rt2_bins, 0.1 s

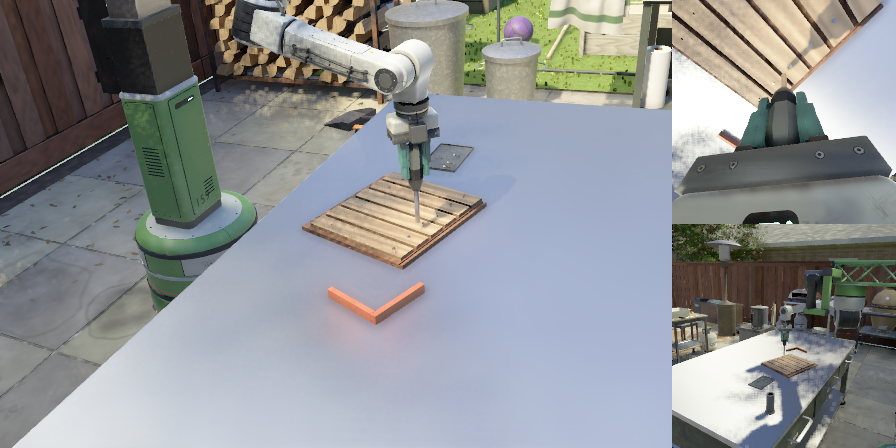R 839 -315 924, 0 0 -100, 79 62 0, 31. Base. Camera 1340 -1515 1559, -44 75 -50, 89 45 -10

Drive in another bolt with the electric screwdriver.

0 129 131 126 128 128 128 254 128 128 128
